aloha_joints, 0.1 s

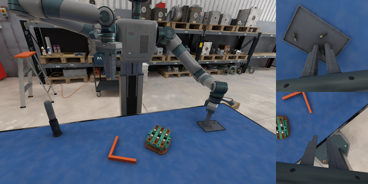R joints 113 50 -105 131 -78 82 127, 456 -228 338, 0 0 -100, -77 -64 0, 24. L joints 26 41 -30 97 -132 100 64, 556 374 17, 0 0 -100, 60 -80 0, 16. Torso joints 772. Base. Camera 1069 -253 551, -86 24 -44, 25 97 4
[0.459, 0.718, -0.525, 1.698, -2.306, 1.742, 1.123, 0.13, 1.964, 0.880, -1.835, 2.278, -1.353, 1.439, 2.223, 0.19, 0.772, 0.000, 0.000, 0.000]

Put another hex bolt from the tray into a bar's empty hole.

[0.457, 0.714, -0.529, 1.684, -2.312, 1.729, 1.116, 0.13, 1.964, 0.879, -1.836, 2.277, -1.353, 1.439, 2.223, 0.19, 0.772, 0.000, 0.000, 0.000]
